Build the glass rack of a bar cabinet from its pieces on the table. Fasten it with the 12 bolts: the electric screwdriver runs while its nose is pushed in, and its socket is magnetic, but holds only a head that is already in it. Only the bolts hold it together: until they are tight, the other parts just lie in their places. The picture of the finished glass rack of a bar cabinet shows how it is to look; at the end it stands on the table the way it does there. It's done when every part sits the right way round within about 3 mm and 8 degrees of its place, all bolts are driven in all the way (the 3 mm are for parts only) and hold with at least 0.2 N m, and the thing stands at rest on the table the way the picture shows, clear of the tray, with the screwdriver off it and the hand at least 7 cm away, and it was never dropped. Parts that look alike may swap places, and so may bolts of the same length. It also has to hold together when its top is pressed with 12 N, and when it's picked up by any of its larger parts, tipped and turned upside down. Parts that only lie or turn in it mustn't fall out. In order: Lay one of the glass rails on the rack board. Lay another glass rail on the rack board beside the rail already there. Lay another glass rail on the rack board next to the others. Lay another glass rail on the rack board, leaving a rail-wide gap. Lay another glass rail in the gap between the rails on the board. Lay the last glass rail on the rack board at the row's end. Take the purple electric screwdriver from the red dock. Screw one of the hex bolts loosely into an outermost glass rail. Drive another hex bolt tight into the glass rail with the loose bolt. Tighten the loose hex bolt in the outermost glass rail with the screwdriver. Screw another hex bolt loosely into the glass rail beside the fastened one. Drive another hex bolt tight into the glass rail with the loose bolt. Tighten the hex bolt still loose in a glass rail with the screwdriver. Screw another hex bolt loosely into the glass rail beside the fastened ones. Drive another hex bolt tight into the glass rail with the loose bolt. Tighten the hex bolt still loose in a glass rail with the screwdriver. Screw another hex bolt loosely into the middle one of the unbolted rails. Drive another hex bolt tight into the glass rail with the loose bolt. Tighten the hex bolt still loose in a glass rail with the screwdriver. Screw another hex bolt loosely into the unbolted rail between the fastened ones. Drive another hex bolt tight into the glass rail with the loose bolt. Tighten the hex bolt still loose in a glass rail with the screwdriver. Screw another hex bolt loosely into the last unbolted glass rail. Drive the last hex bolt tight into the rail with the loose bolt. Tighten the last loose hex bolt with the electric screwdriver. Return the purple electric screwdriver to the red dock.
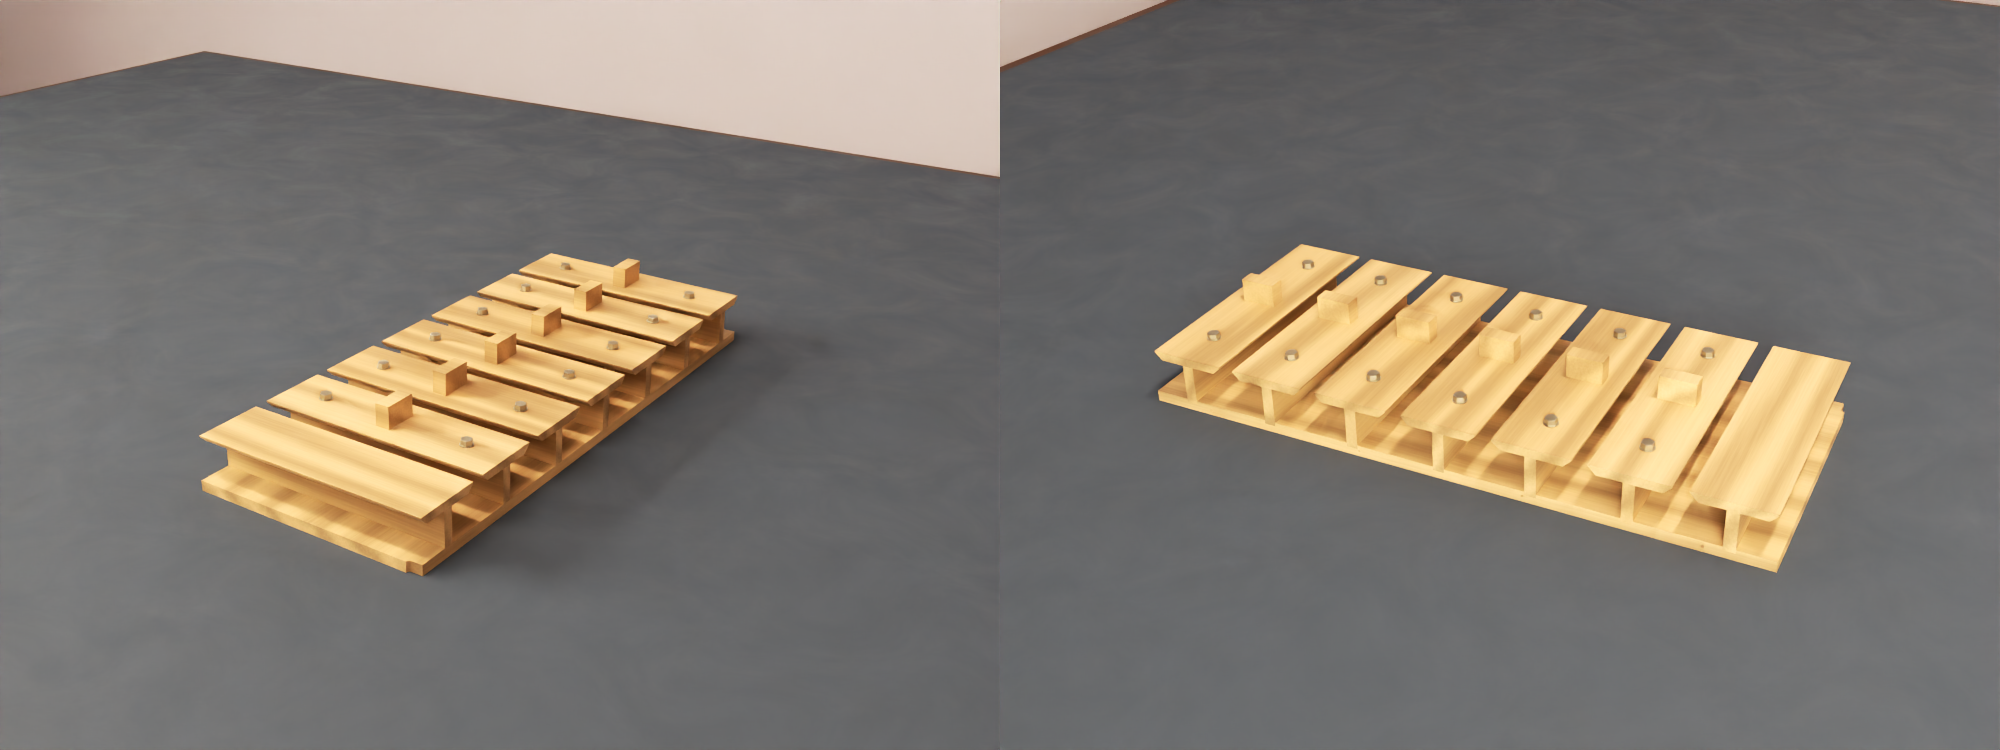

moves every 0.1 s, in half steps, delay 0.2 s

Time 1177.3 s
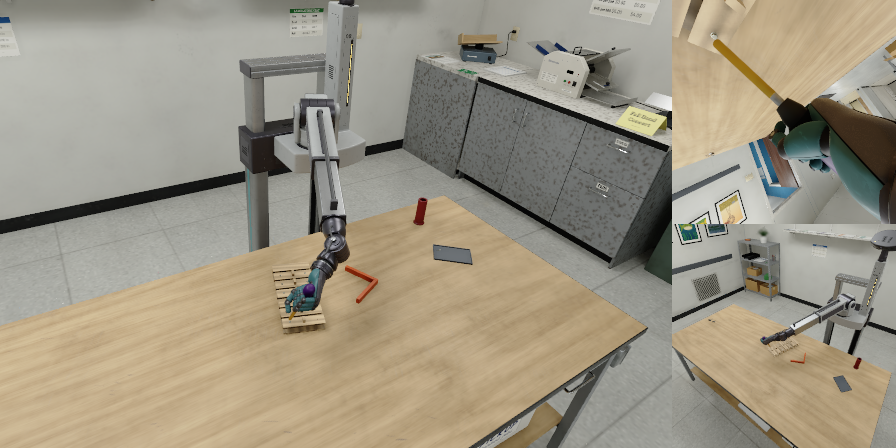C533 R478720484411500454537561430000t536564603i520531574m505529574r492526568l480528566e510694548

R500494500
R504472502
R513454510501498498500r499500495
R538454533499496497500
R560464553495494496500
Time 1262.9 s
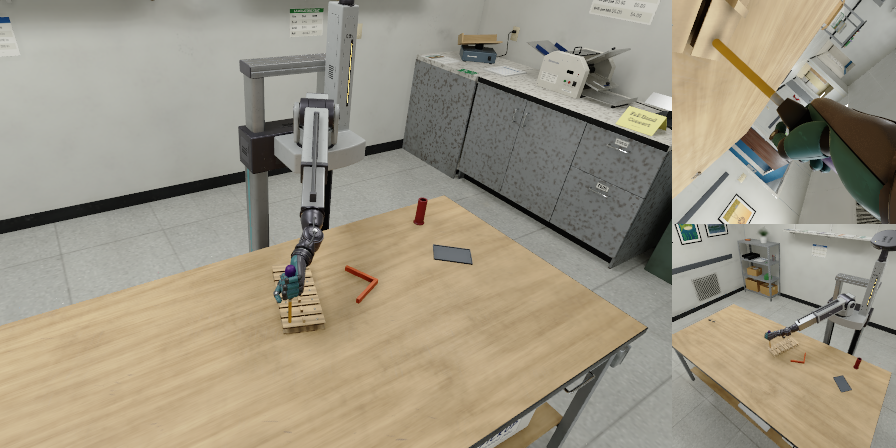C533 R469721494418510443558520421000t534565602i519531574m505529574r491526568l480528566e493700568

hold
hold
Rt498503499i502499495
hold
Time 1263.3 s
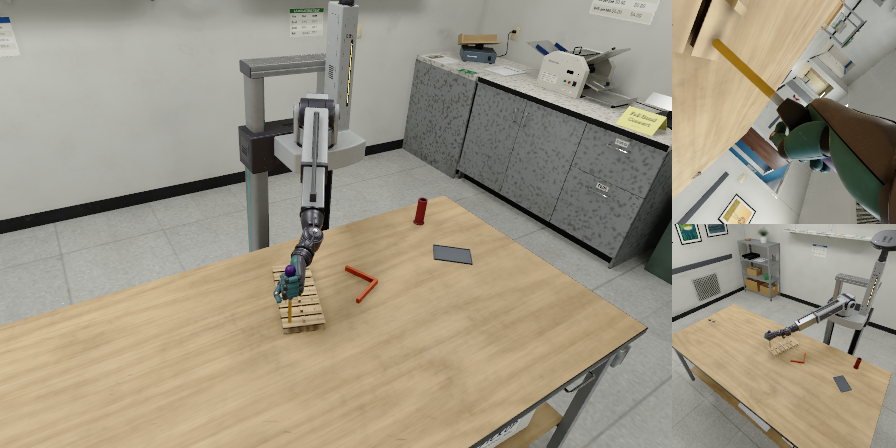C533 R469721494418510443558520421000t534565602i519531574m505529574r491526568l480528566e493700568

Rr500501494
Rt497504498i501499495
hold
hold
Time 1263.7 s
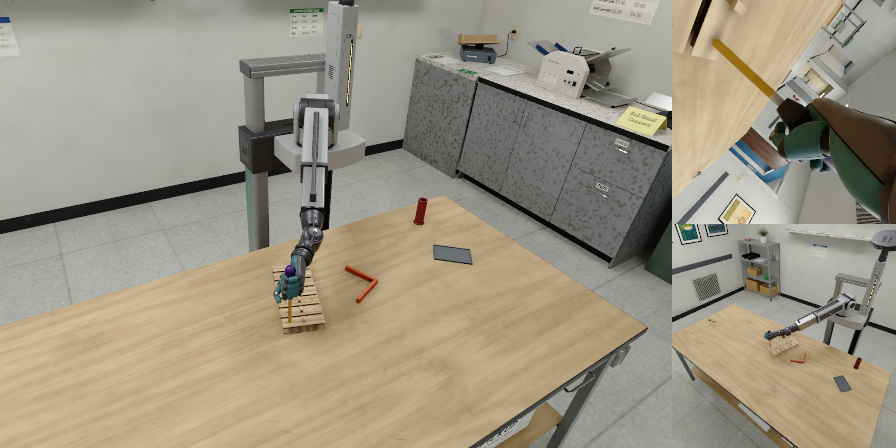C533 R469721494418510443558520421000t535565602i519531574m505529574r492526568l480528566e493700568

Rr500500495
hold
hold
hold
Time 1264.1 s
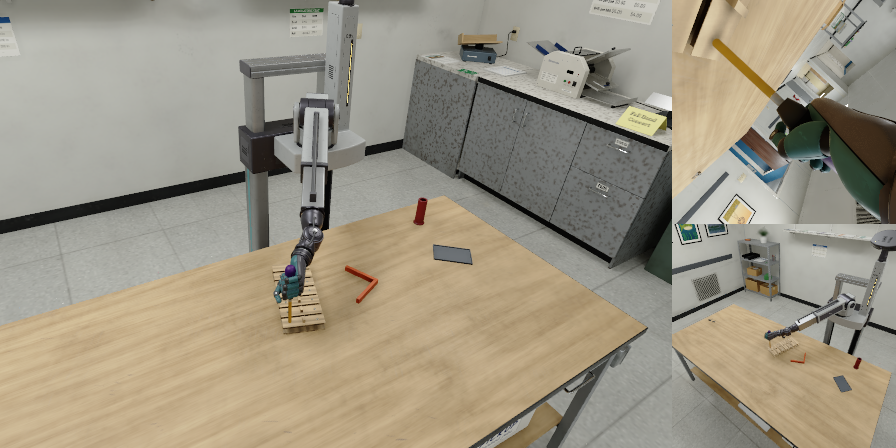C533 R469721494419510443558520421000t535565602i519531574m505529574r492526568l480528566e493700568

hold
hold
hold
hold
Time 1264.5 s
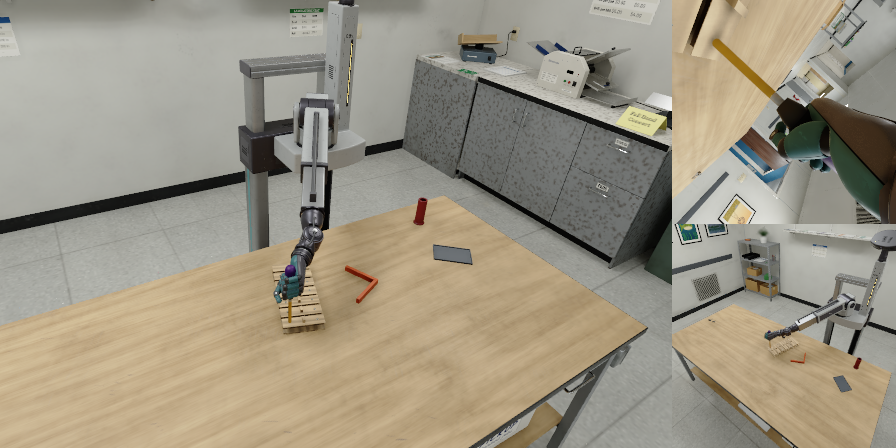C533 R469721494419510443558520421000t535565602i519531574m505529574r492526568l480528566e493700568

hold
hold
hold
hold
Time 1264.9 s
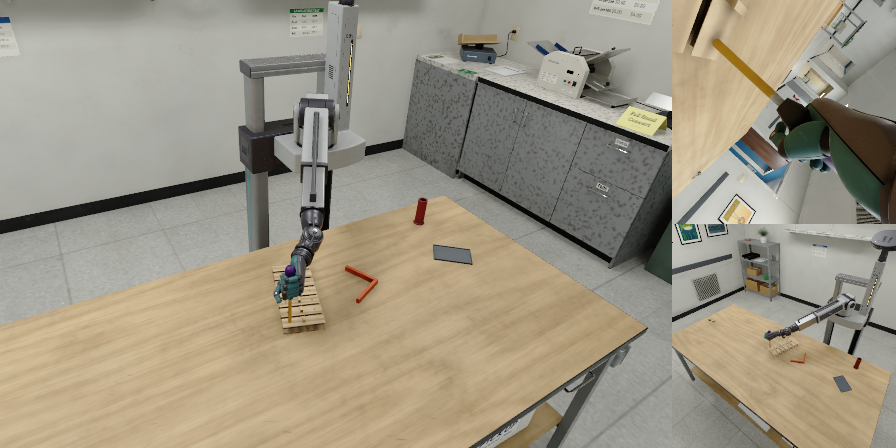C533 R469721494419510443558520421000t535565602i519531574m505529574r492526568l480528566e493700568

Rt498504497
hold
hold
R501502498t498503498
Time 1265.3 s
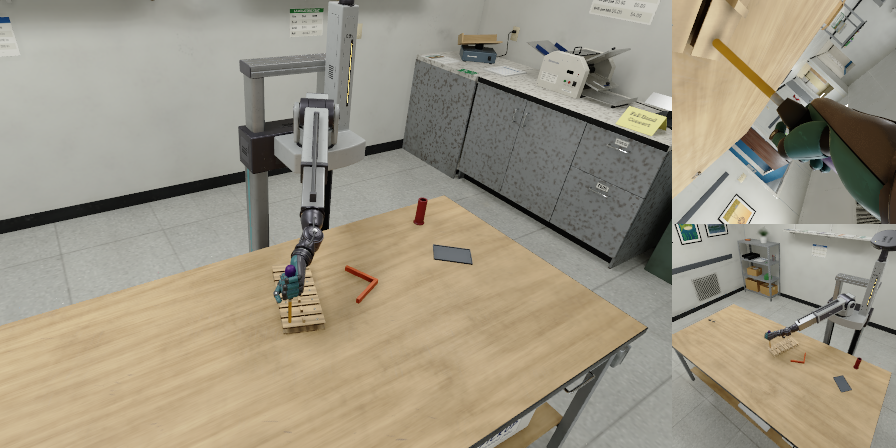C533 R469721494419510443558520421000t535566601i519531574m505529574r492526568l480528566e493700568

R503504499
R502506501
R501508498
R501508498r500499495
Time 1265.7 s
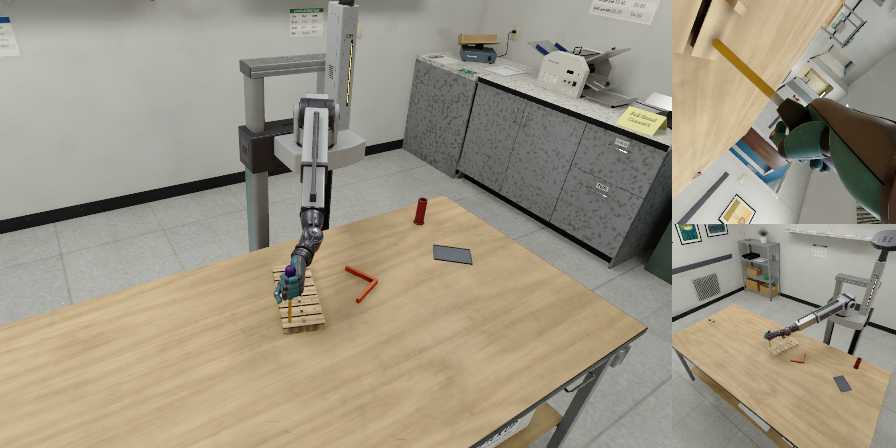C533 R469721494419510443558520421000t535566601i519531574m505529574r492526568l480528566e493700568

Rt499502500
hold
Rt498502500
R503506499
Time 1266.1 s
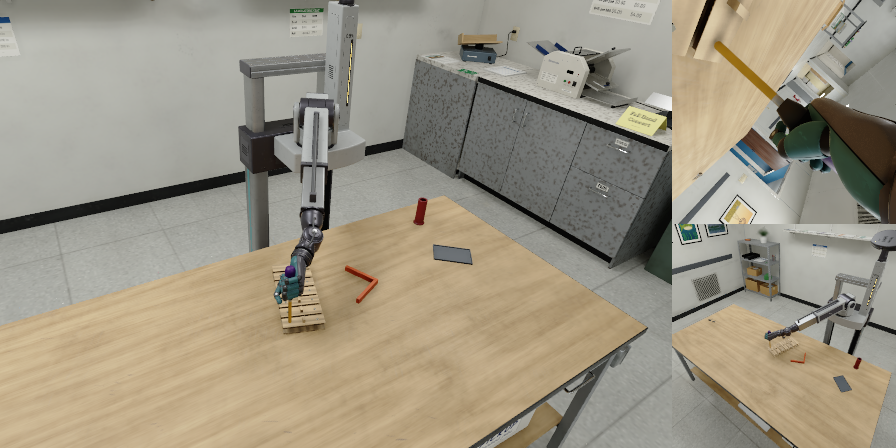C533 R469722494419511443558520421000t535565601i519531574m505529574r491526568l480528566e493700568

hold
hold
R501506498r501500495
Rt497503498
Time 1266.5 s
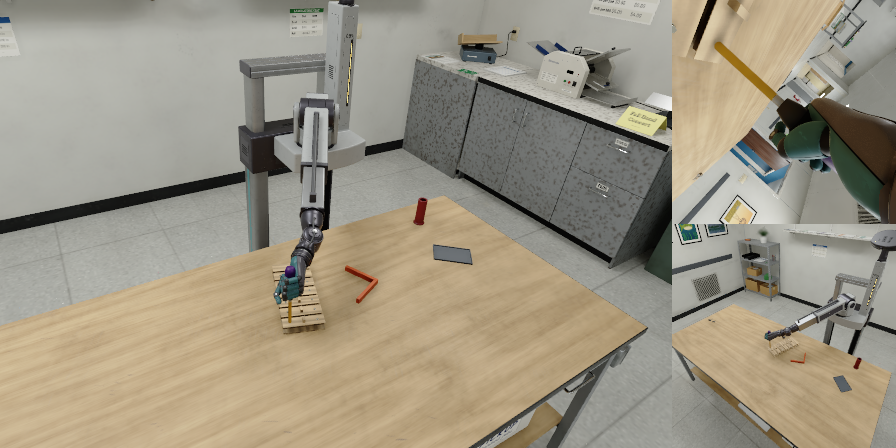C533 R469722494419511443558520421000t535565602i519531574m505529574r491526568l480528566e493700568

hold
hold
hold
hold
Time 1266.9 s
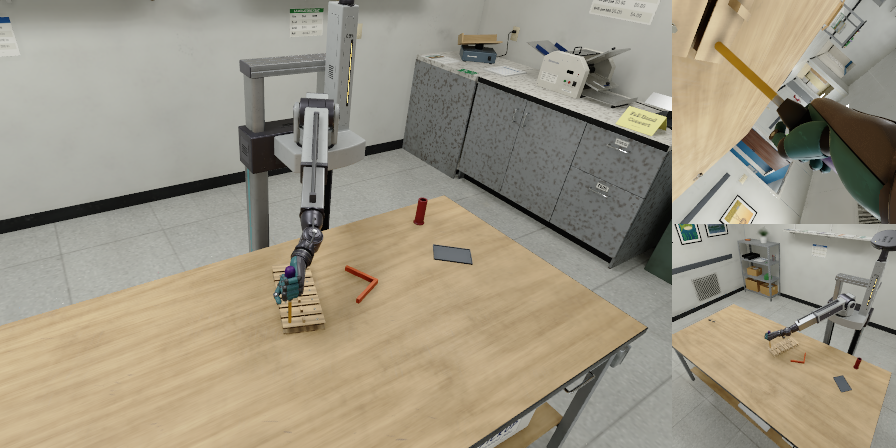C533 R469722494419511443558520421000t535565602i519531574m505529574r492526568l480528566e493700568

R503506499
hold
Rr500500495
Rt498502499r500500494
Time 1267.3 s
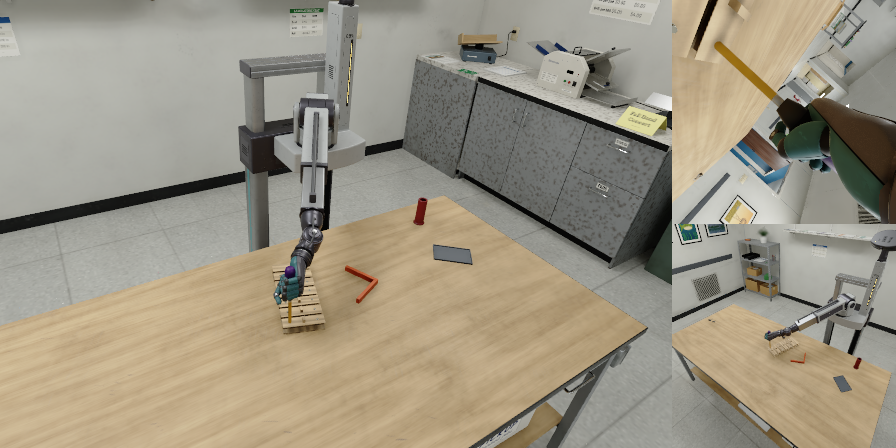C533 R469722494419511443558520421000t535565602i519532574m505529574r492526569l480528566e493701568

Ri501499494
Rt499501500
Rt499500500
hold
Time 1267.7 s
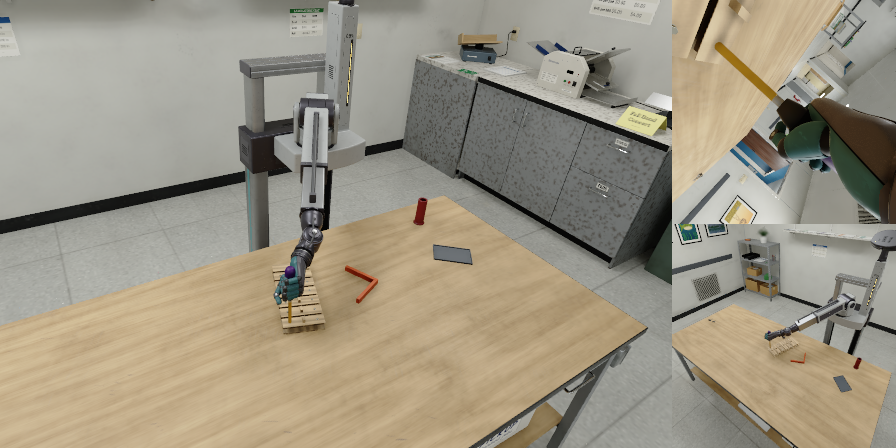C533 R469722494419511443558520421000t535565602i519532574m505529574r492526569l480528566e493701568

hold
hold
hold
hold
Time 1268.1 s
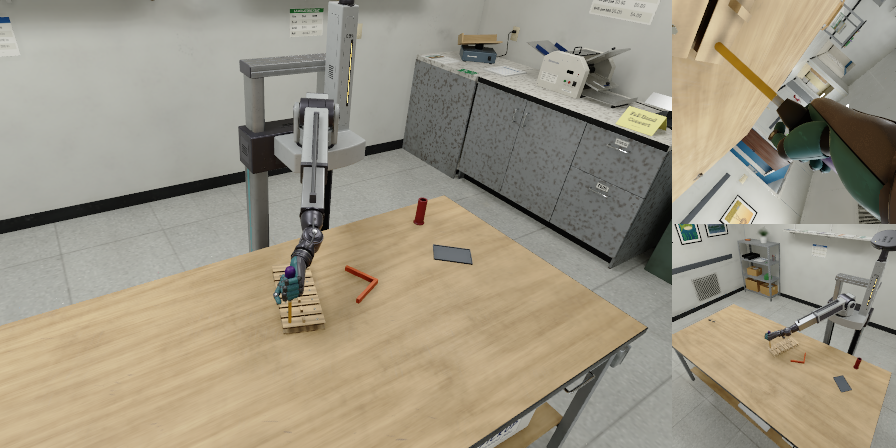C533 R469722494419511443558520421000t535564602i519531574m505529574r492526569l480528566e493701568

Ri502499494
Rr499500494
hold
hold
Ri501499494
hold
Rr501500493
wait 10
Ri500499494
hold
hold
Rr500501493l502501485
hold
Rt498502499
hold
hold
Rt498503499i501499495l503501485
hold
hold
Ri502499495
Rt497503499r500500494
hold
Rt499501499
hold
hold
hold
hold
hold
hold
Ri501499494
R503504497500500504500
R510498498501500509500
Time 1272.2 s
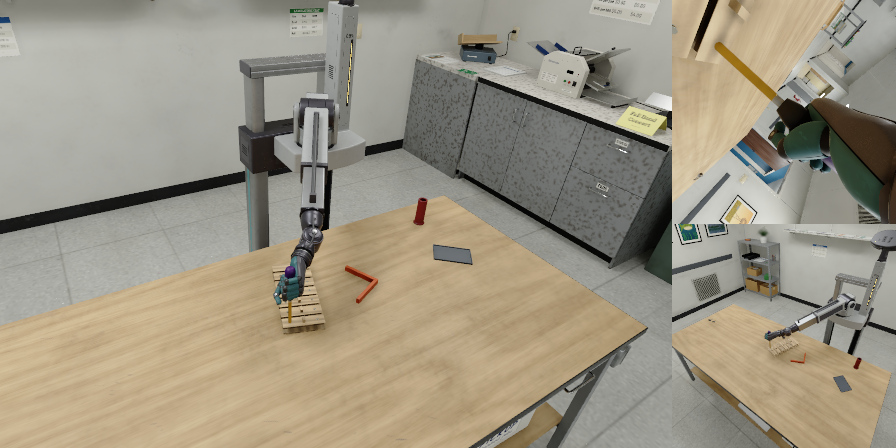C533 R469722494419511443558520421000t536564602i519531574m505529574r492526568l480528566e493701568

R518494494503498514500
R526494489508498523500
R532496485513498527500
R537500483514498530500
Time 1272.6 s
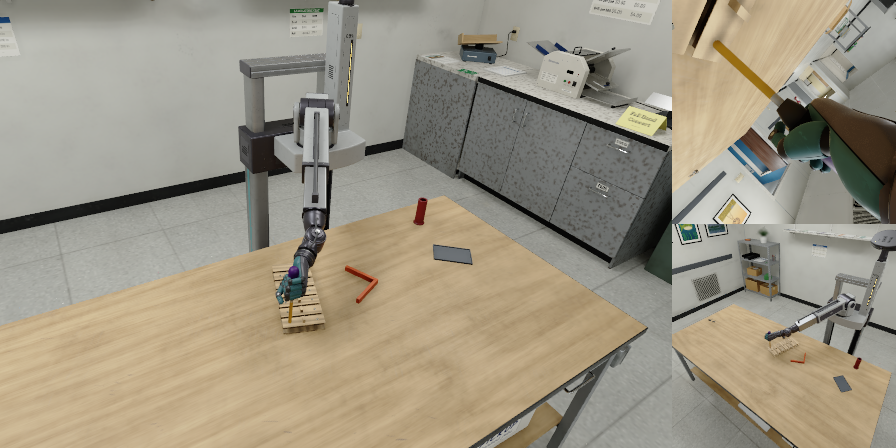C533 R472721493418504442556528422000t536564602i519531573m505529574r492526568l480528566e497700566

R538502481513498531500
R537506483514496530500
R532506485513496525500
R524506490509496519500l502501486
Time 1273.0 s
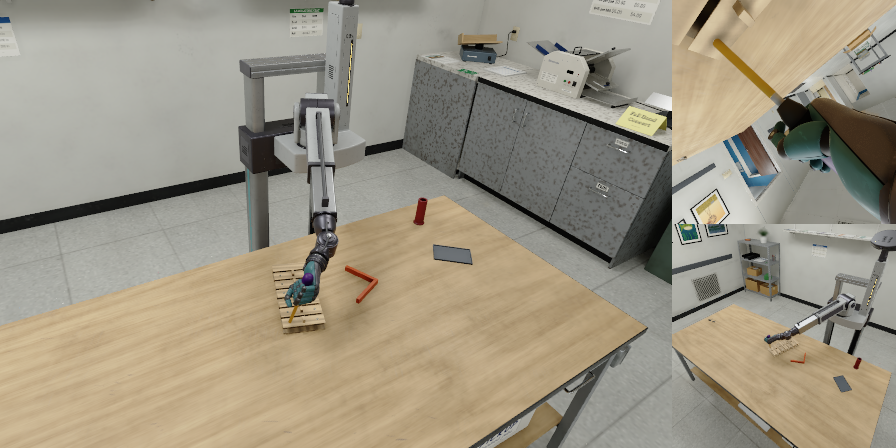C533 R480721489420492441549547427000t536564602i519531573m505529574r492526568l480528566e505701562

R514504493506496511500i500499495
R506498496504498506500
R501492498r500499494
R500484500
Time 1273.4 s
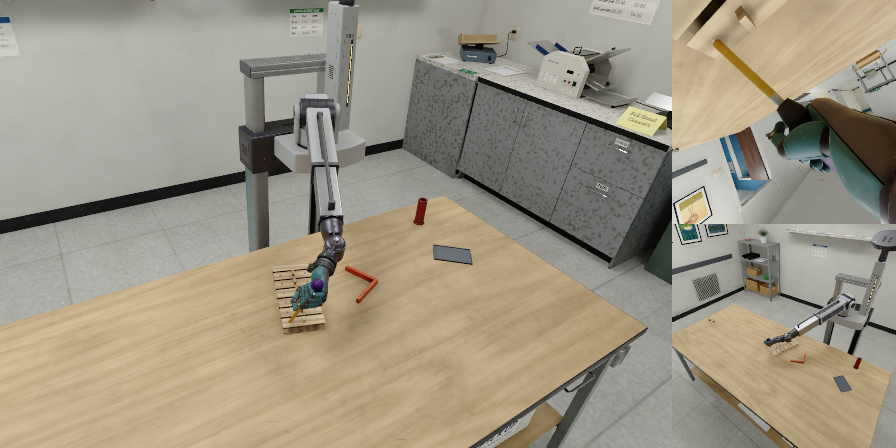C533 R484721488422487439545556431000t536564602i519531573m505529574r492526568l480528566e509702560

R500482500
hold
hold
Rt498502500
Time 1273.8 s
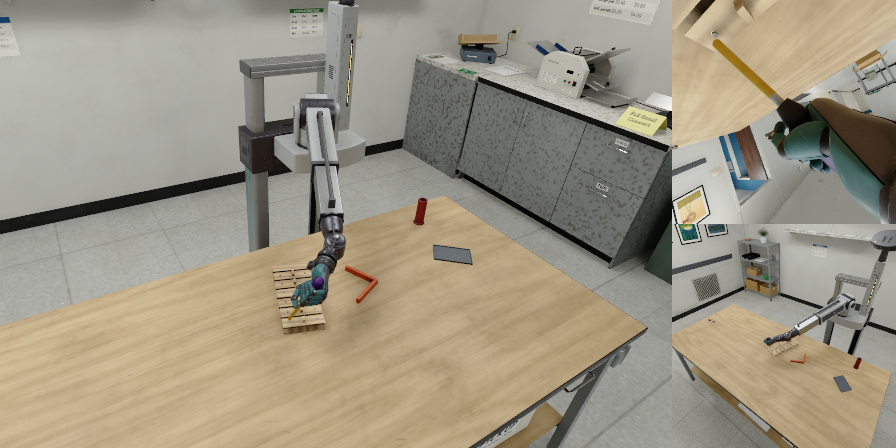C533 R484718488422487439545556431000t536564602i519531573m505529574r492526568l480528566e509699560

Rt497502500r500500494
Ri501499495
Rt497502499
Rt497503498
hold
hold
hold
Ri502499495
hold
Rr500501494
Rt498503498
hold
hold
hold
Rt497503499
hold
hold
Rr500500494
Rt497504498
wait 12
Rt497503499r499500494
hold
hold
Rt497503498
hold
Rt498503498r500500494
Rt498503498
hold
hold
hold
hold
hold
Rt498502499
hold
Rt499502499i501499494r501500494
hold
hold
hold
Rr500499494
